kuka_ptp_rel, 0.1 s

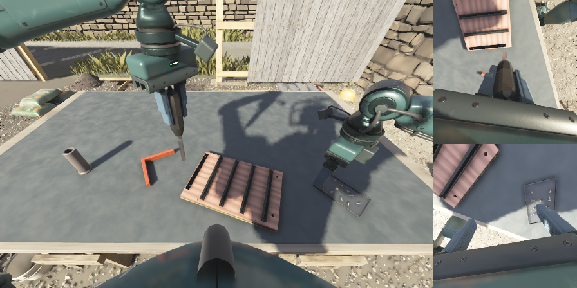R joints 84 71 -80 119 -90 95 10, 385 -306 152, -1 0 -100, 62 -79 0, 110. L joints 113 29 -87 99 113 -101 -56, 411 89 313, -1 0 -100, -78 63 0, 30. Torso joints 331. Base. Head 0 43. Camera 112 0 504, 73 0 -68, 0 -100 0

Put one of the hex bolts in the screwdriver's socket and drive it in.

L: GRIP(0.0)
SET_base({forward 0.0, left -15.7, turn_left 0.00})
